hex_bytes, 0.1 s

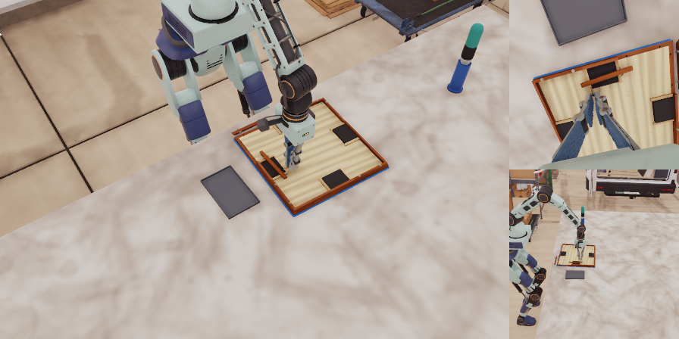R 87 1054 880, 0 100 0, -51 0 86, 6. Base. Camera 1099, -1 78 63, 100 1 0

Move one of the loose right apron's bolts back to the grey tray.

86D8187D6800800800FFF800800800
